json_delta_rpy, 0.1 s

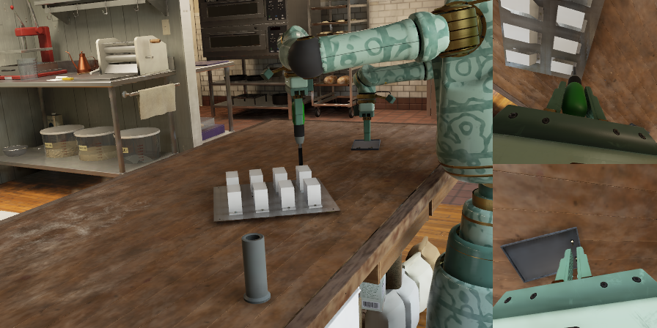R 473 -320 42, -4 14 -99, -29 95 14, 9. L 502 154 196, 0 0 -100, 57 -82 0, 34. Base. Camera -202 1546 476, 52 -82 -25, -85 -52 -7

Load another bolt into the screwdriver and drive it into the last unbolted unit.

{"right": {"grip": 0.09}, "left": {"position": {"x": -0.1, "y": 0.5, "z": -1.5}, "grip": 0.01}}
